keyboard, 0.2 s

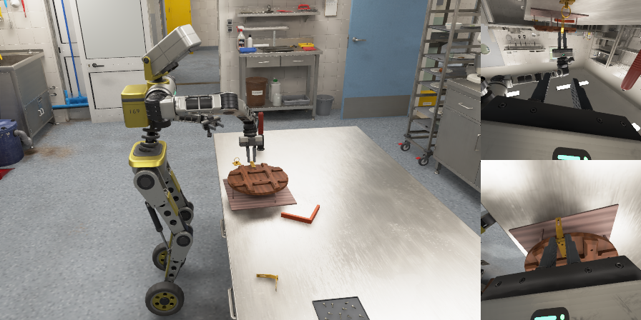R 44 829 1784, 4 96 -26, 99 1 17, 17. L -138 776 2127, 46 -7 -88, 87 -17 47, 40. Base. Camera 926, -1 42 91, 100 1 0

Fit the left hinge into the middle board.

R> f3 s1 x6
